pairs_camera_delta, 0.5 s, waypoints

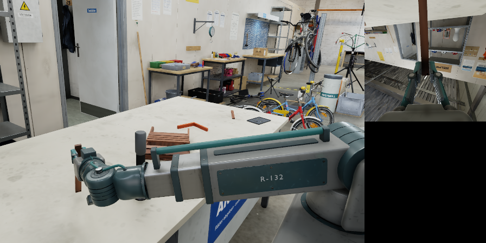R -305 95 790, -56 -23 80, -83 14 -54, 17. Base. Camera 540, 4 -95 -31

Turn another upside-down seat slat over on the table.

position x=-3 y=+28 z=+2 rotation rx=+7.4 ry=+0.7 rz=+5.7 grip=-8
